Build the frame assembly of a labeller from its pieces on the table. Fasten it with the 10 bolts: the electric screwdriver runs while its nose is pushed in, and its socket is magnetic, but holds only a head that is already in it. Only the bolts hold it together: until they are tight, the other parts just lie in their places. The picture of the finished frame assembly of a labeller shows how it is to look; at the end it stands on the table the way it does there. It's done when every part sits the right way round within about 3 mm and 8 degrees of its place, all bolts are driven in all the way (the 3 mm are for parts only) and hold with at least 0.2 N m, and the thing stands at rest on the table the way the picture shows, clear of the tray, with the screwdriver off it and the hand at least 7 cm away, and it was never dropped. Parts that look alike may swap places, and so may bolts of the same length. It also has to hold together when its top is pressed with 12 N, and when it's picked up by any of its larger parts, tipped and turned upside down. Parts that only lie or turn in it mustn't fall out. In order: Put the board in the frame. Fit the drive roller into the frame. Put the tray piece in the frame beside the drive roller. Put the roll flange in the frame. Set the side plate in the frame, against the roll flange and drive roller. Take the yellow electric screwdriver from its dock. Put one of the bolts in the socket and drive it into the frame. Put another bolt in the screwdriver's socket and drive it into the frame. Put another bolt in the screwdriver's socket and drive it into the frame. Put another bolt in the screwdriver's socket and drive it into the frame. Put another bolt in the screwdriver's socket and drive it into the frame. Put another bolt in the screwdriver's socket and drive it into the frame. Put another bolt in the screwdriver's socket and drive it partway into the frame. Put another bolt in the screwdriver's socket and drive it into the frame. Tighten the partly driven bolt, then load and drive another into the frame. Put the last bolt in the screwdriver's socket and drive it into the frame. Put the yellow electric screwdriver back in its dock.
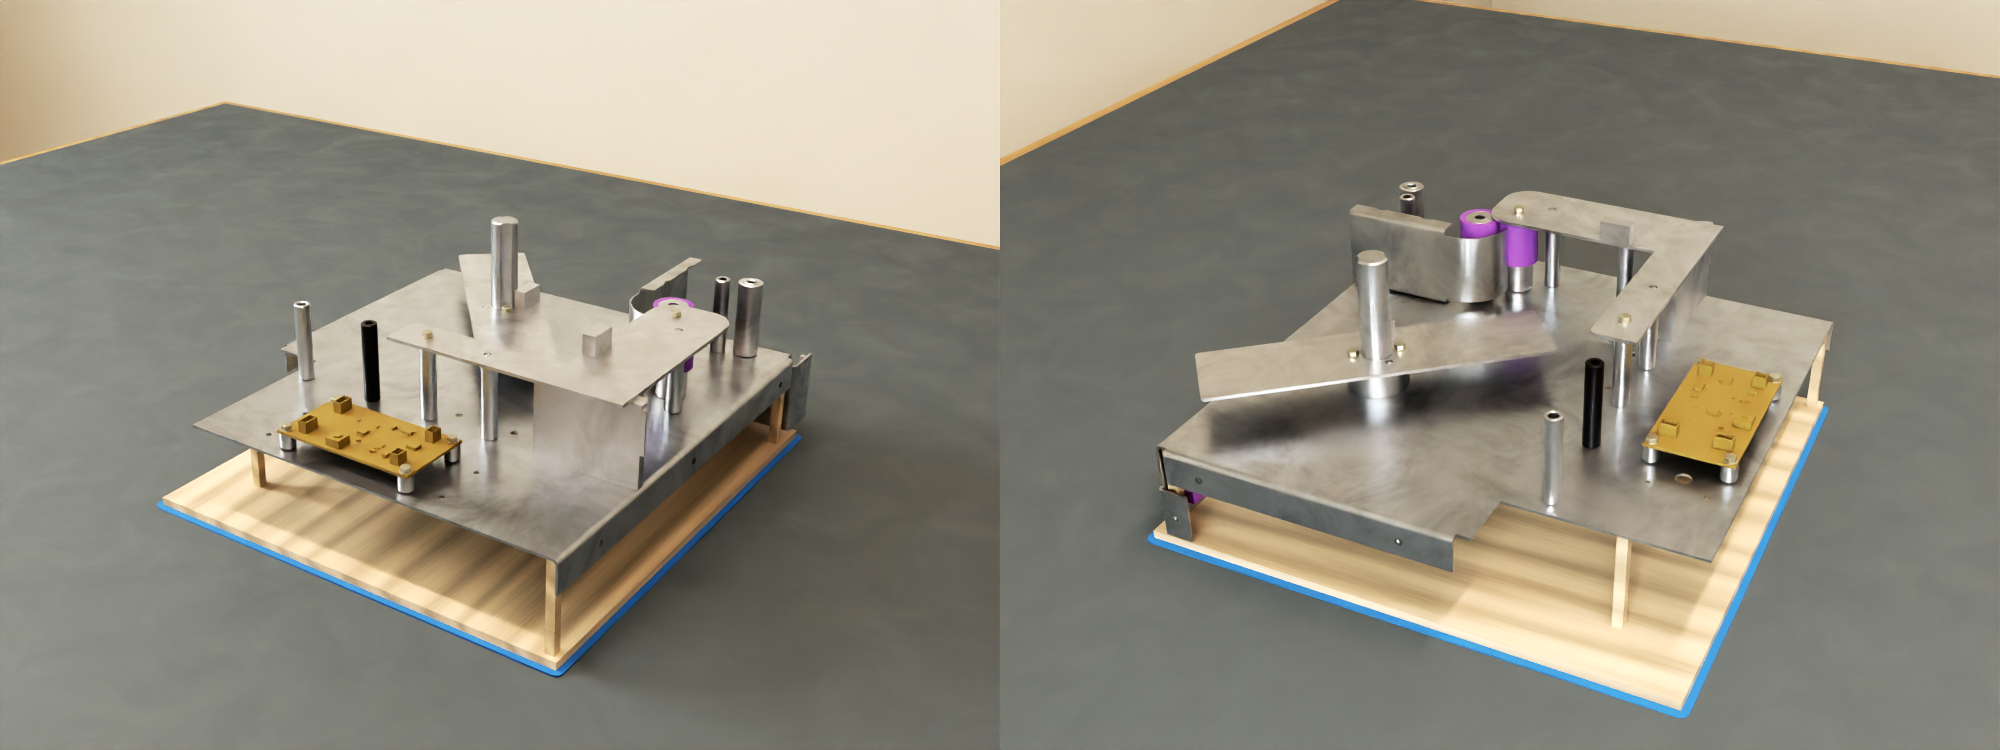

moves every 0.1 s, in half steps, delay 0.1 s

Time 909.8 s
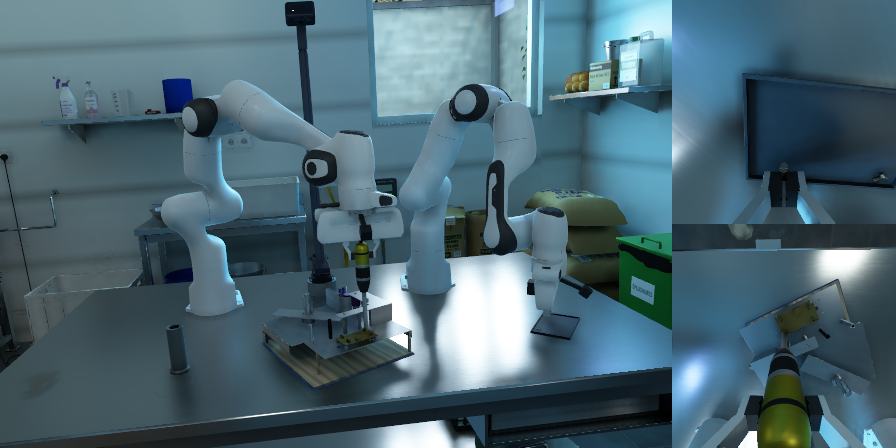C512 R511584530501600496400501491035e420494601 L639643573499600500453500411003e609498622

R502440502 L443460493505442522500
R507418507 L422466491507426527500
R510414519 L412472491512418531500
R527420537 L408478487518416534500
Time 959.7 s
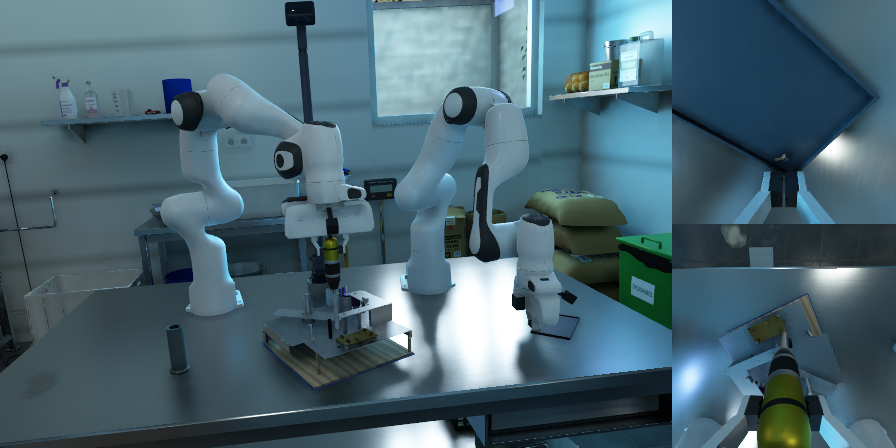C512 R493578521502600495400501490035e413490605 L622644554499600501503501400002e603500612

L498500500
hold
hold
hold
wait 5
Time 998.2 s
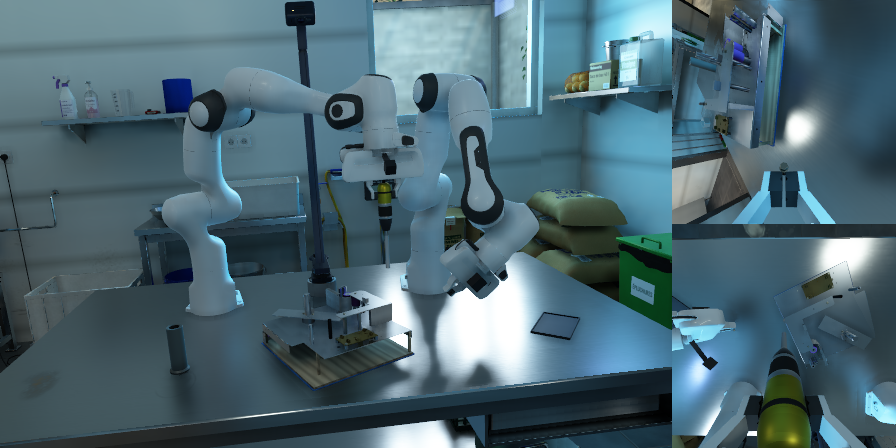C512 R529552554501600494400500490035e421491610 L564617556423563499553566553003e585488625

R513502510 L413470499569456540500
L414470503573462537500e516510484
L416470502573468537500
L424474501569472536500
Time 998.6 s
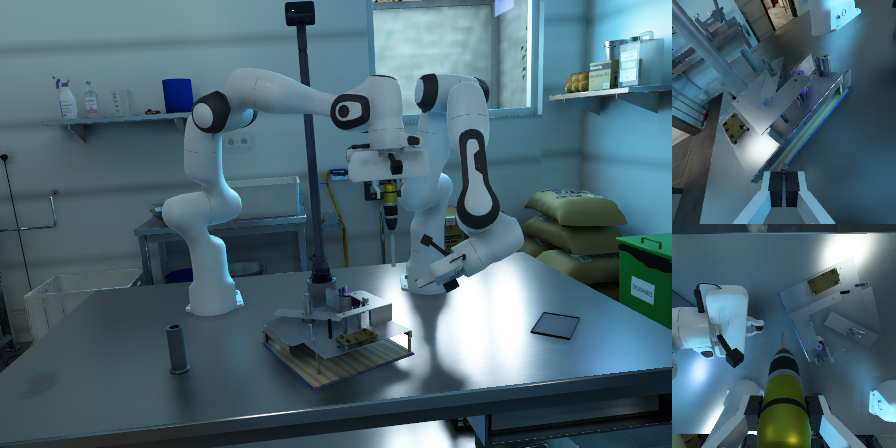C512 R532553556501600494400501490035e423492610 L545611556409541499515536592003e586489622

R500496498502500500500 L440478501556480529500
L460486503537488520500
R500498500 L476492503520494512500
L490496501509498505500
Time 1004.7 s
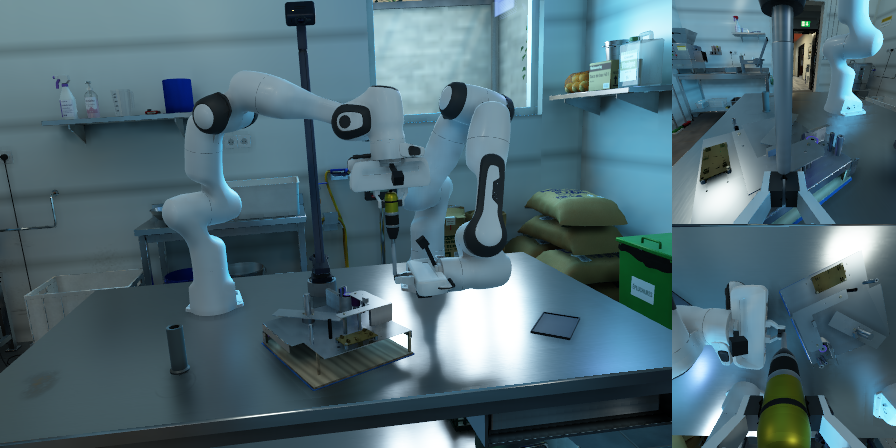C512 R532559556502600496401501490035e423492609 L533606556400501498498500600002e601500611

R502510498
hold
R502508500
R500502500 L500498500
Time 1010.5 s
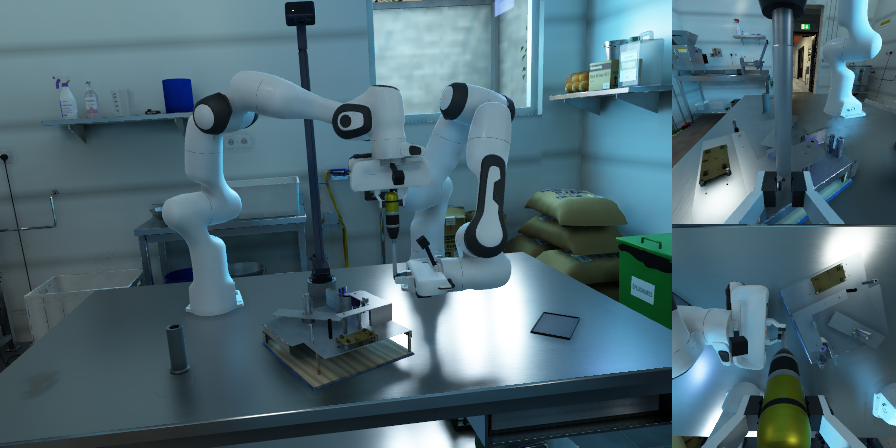C512 R532559556501600495400501490035e424493609 L533606556400500498498500600012e602500611

R500496500
R500494500
R500490500
R500482500
R500472500
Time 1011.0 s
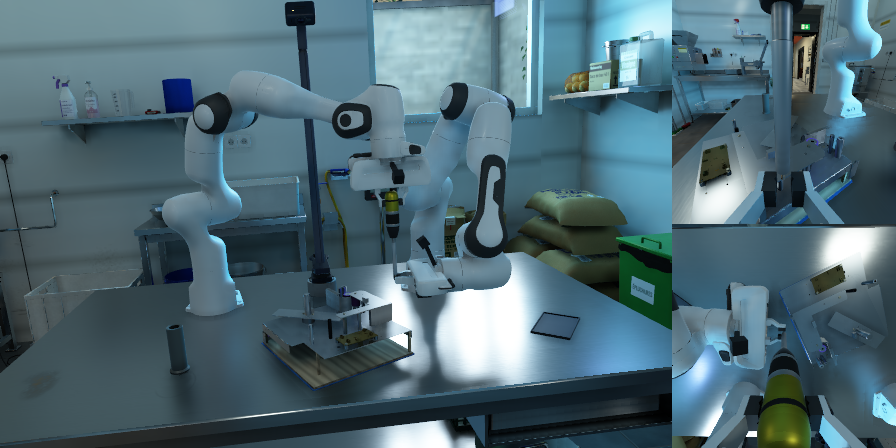C512 R532558556501600495400501490035e424493609 L533606556400500498498500600012e602500611

R502462502
R502462502
R502472502
R500486500
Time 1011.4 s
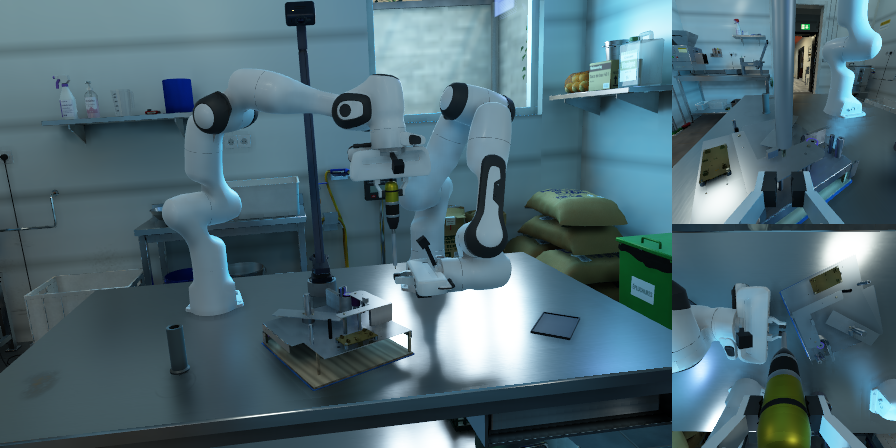C512 R533551556501600495401501490035e423492609 L533606556400500498498500600012e602500611

R500494500
hold
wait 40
R500498498 L502500500498500500500
R495502491 L508500499495500495500
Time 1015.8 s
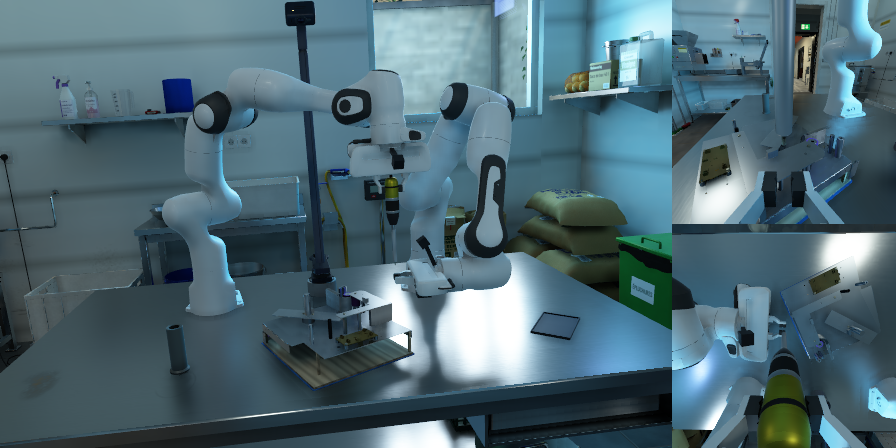C512 R533550556501600495401501490035e423492609 L533606556400500498498500600012e602500611

R487506477 L520500498488500487500
R476512455 L541498491477502475500
R468518433 L563498484467504464500
R462526418 L574498481460508456500
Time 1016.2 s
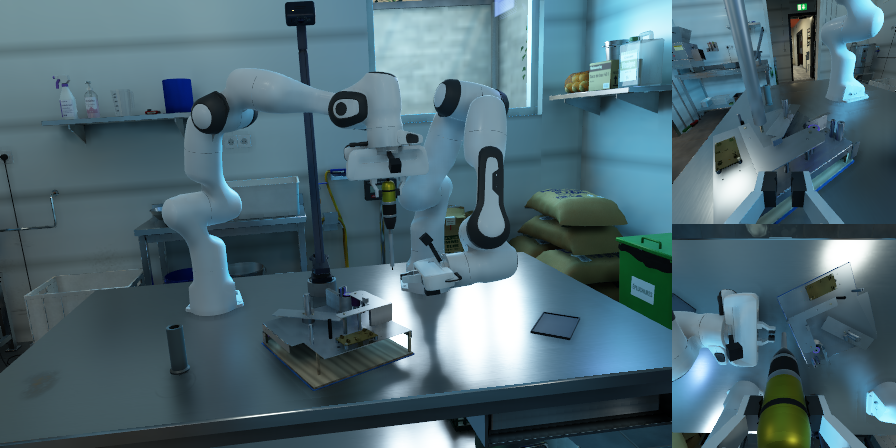C512 R529552550501600495401501490035e423492608 L539606555401513498500513599012e598497614

R459532414 L576500481460512455500
R457532413 L576498481460516453500
R456532419 L576498481462518452500
R463538430498502498500 L576498483464522452500
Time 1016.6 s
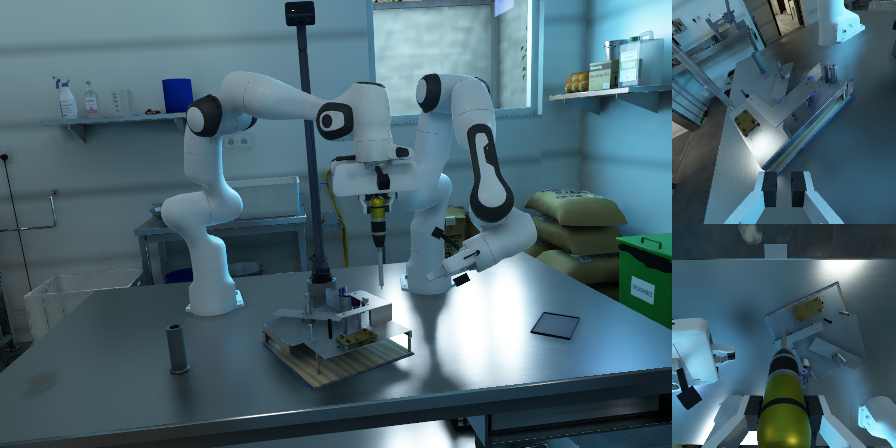C512 R520558531501600495401501490035e422494603 L555605551410544498517539590012e587489623

R472546449 L578498482466526452500
R486552471498500500500 L580498482468528452500
R496552486 L578498482470530451500
R502554500 L578498480472534453500
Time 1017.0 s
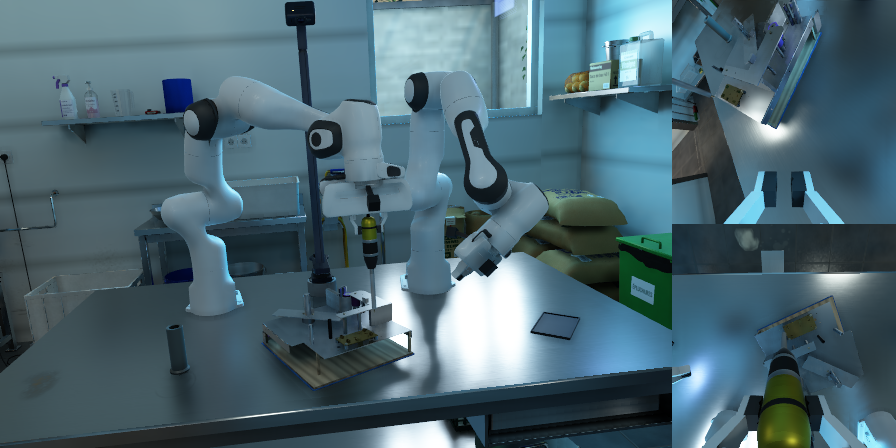C512 R516569522502600494400501490035e422496598 L572605547430572499548548573012e579486629

R500546502 L578498480476536453500
R500532504 L582498482478538452500
R500516502 L583494484482540452500
R502504502 L582494482486540451500
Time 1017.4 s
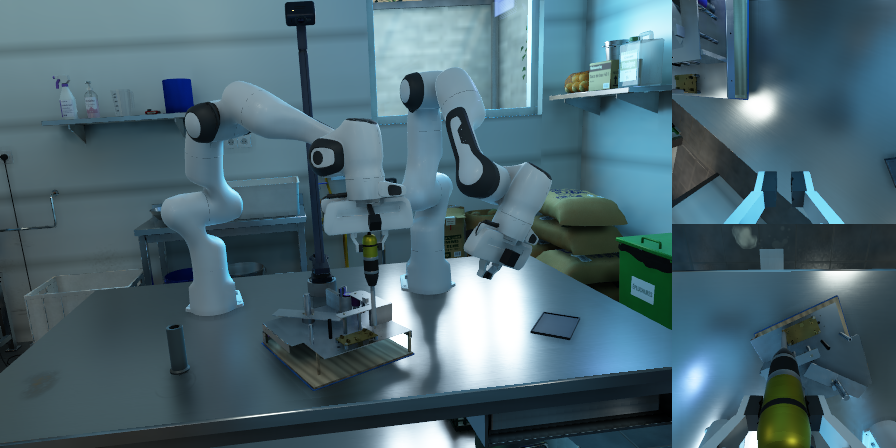C512 R516578522502600494400501490035e423498597 L589604543458591500580537547012e576485631

L576496483488540453500
L572496483493540457500
L565496486495534462500
L545498490497522472500
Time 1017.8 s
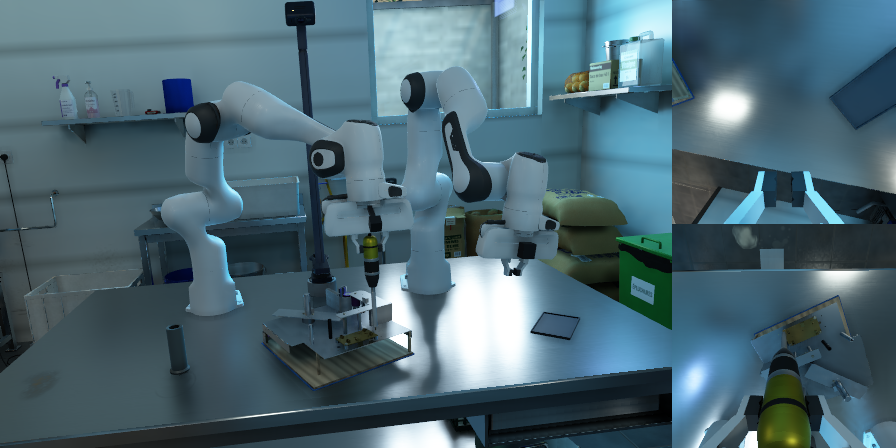C512 R516578522502600494400501490035e423498596 L605603540489599500598510518012e577485632

L526500495498512484500
hold
L504502500500502498500
hold
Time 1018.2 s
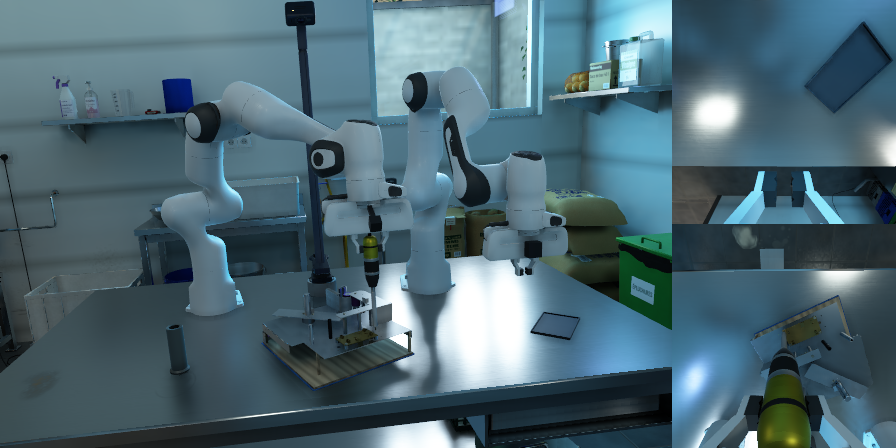C512 R516578522502600494400501490035e423498596 L610602539499600500599501510012e578485631

hold
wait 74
R498500500
R498504500
R500508498
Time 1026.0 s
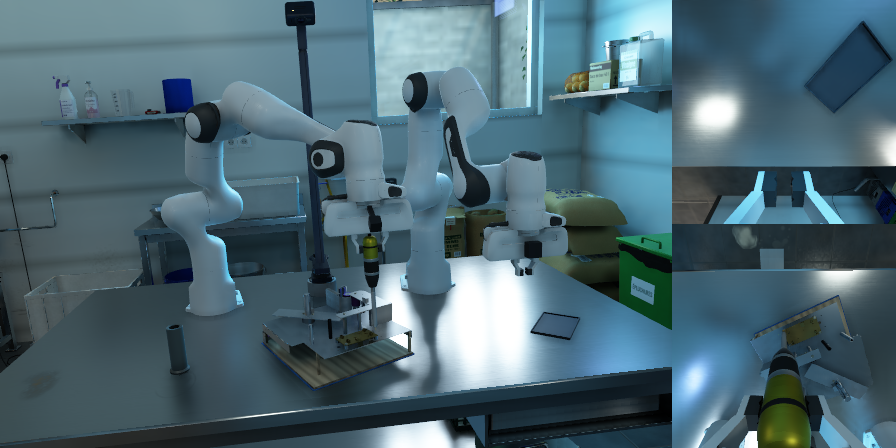C512 R516578522502600494400501490035e423498596 L610603539499600500600501510012e578485631

R500510500
R500508500
R502504500
R502504500
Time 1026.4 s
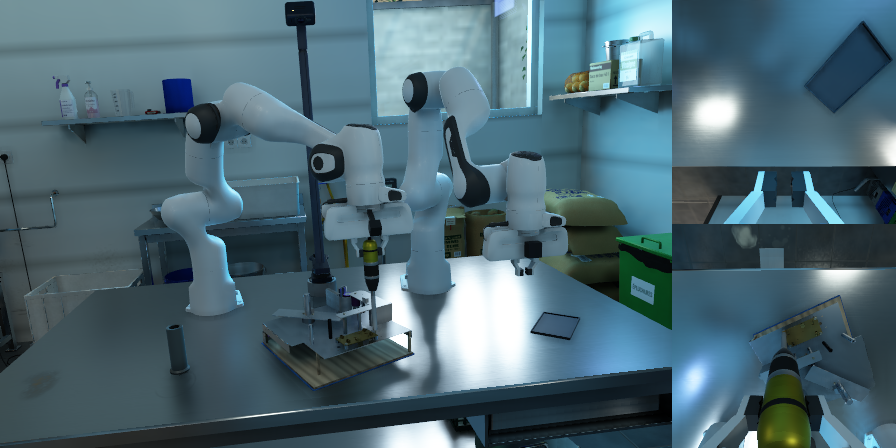C512 R516580522502600494400501490035e424498596 L610603539499600500600501510012e578485631

R500504502
R500504502
R500502500
hold
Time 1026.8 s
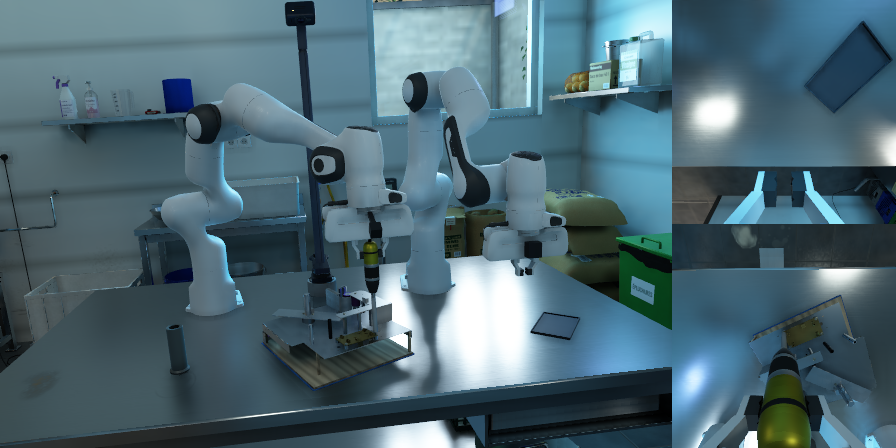C512 R516582522502600494400501490035e424498596 L610603539499600500600501510012e578485631

hold
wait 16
R500500500
R500506500
R500510500
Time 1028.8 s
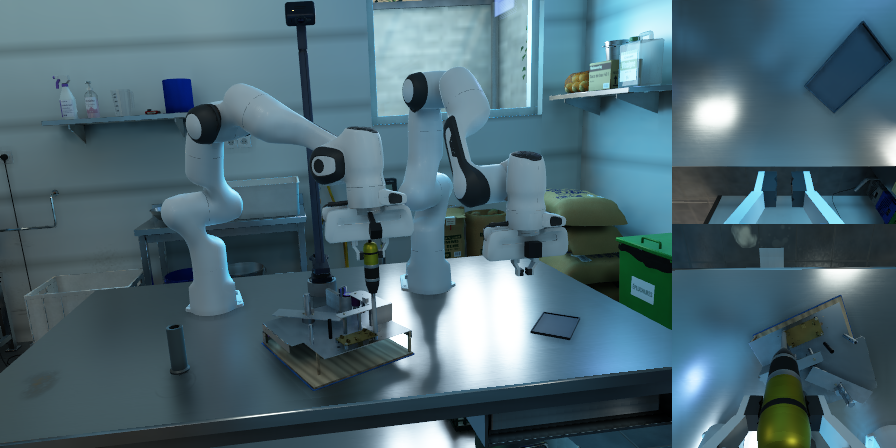C512 R516582522502600494400501490035e424498596 L610603539499600500600501510012e578485631

R500512500
R500512500
R500512500
hold
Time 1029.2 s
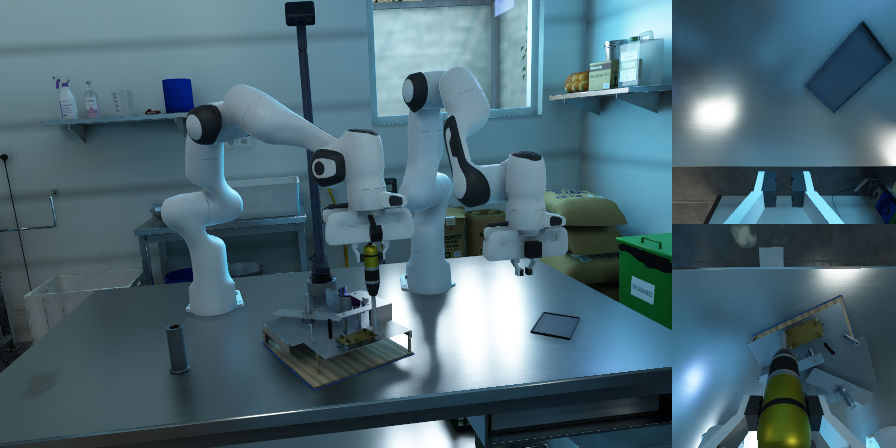C512 R516583522501600494400501490035e424499595 L610603539499600500600501510012e578485631

R500510500
hold
R498512500
hold
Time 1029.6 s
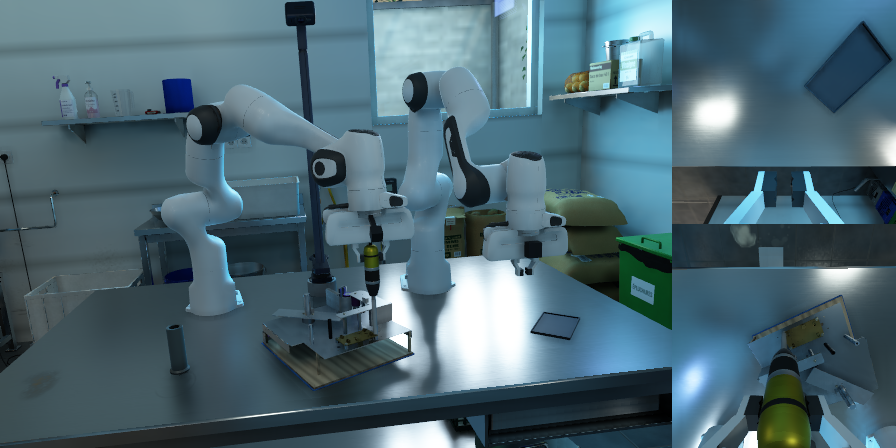C512 R516583522501600494400501490035e424499595 L610603539499600500600501510012e578485631

hold
hold
hold
R500512500
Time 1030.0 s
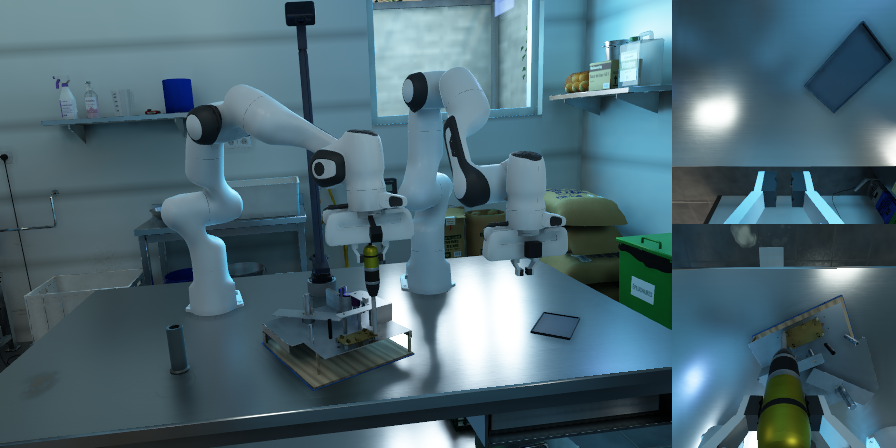C512 R516584522501600494400501490035e424499595 L610603539499600500600501510012e578485631

hold
hold
hold
R498512500
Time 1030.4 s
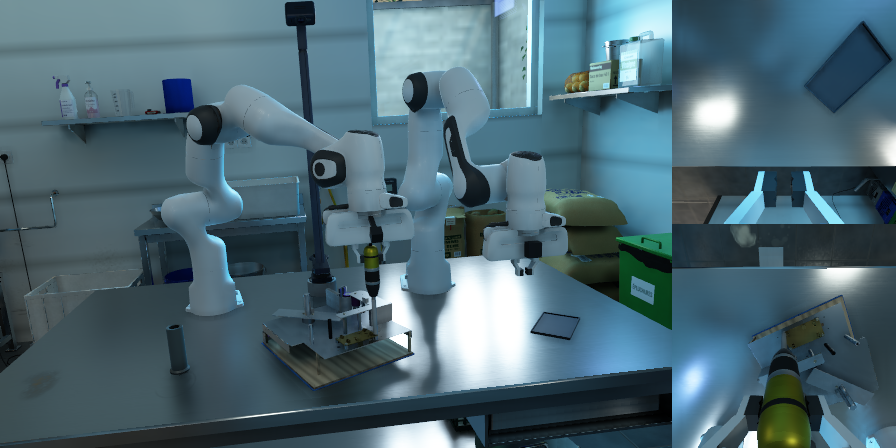C512 R516584522501600494400501490035e424499595 L610603539499600500600501510012e578485631

hold
hold
hold
R500512500
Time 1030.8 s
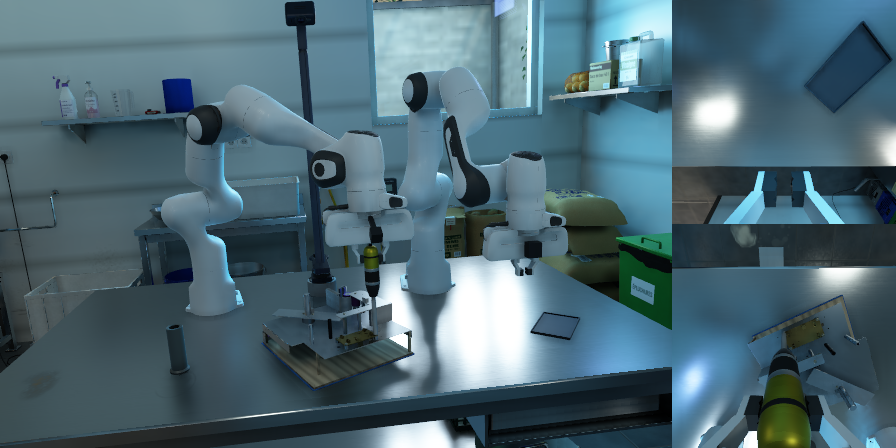C512 R516584522501600494400501490035e424499595 L610603539499600500600501510012e578485631

hold
hold
hold
R498512500
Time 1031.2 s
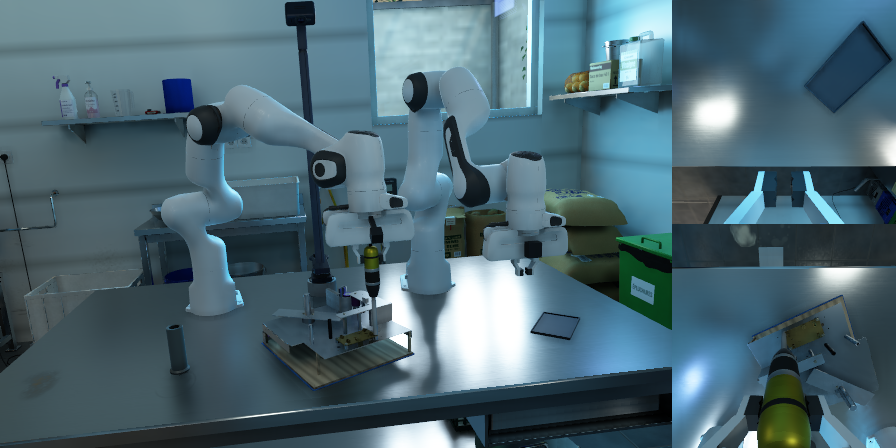C512 R516584522501600494400501490035e425499595 L610603539499600500600501510012e578485631

hold
hold
hold
hold
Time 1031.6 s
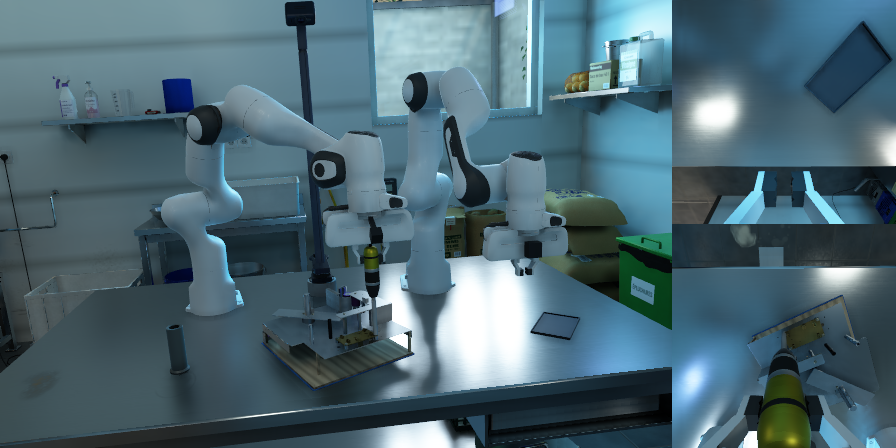C512 R516584522501600494400501490035e424499595 L610603539499600500600501510012e578485631

hold
hold
hold
R500512500
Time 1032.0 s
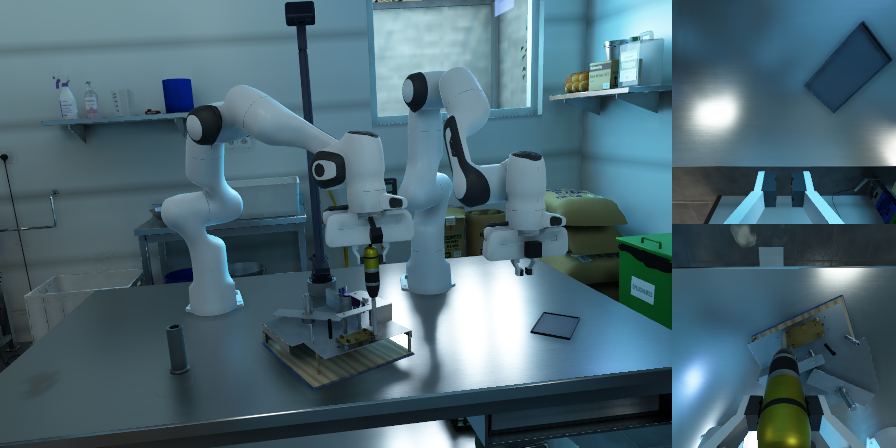C512 R516584522501600494400501490035e424499595 L610603539499600500600501510012e578485631

hold
hold
R498512500
hold
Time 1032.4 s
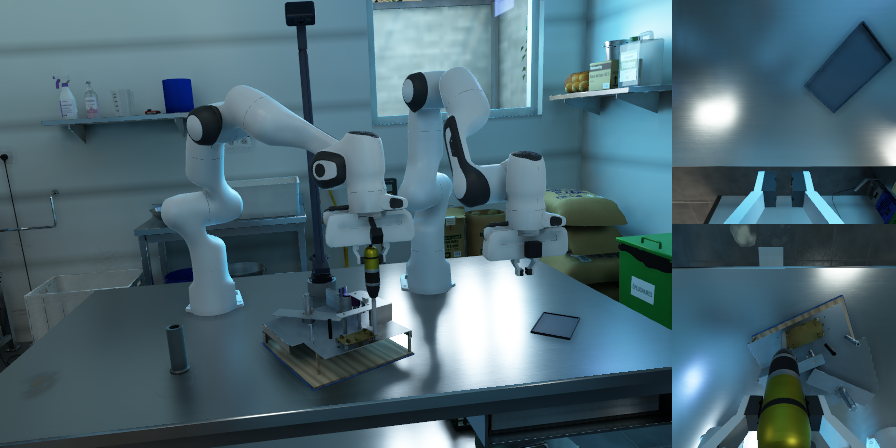C512 R516585522501600494400501490035e425499595 L610603539499600500600501510012e578485631

hold
hold
hold
hold
